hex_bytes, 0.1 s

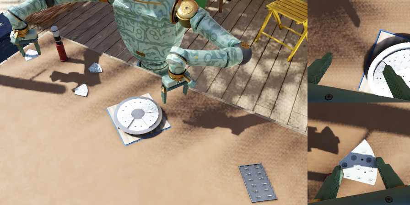R -614 845 1083, 0 100 -1, -98 0 -18, 64. L 90 854 799, 0 100 0, -87 0 -50, 96. Base. Camera 976, 0 75 66, 100 0 0

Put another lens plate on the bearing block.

8008008008008008007948008008008008008001F98248DC7FF
